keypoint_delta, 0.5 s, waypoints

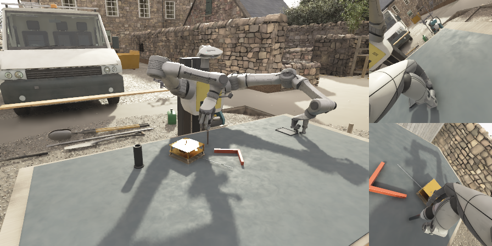R 118 427 1162, -9 99 12, -52 6 -85, 42, tips 13 18 134, 27 77 135, 7 76 135, -11 44 67. L 717 543 1336, -1 100 0, 42 0 -91, 1, tips 18 -38 122, 19 -64 124, 7 -47 80, -11 -44 71. Base. Camera 549, 0 33 94, 100 1 0

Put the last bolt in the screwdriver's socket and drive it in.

R500502500497500496502499504t500502500i499500500m500501500r500500504 L499500499503501497499501505t500500500i499500501m500500500r500500500 B500500500
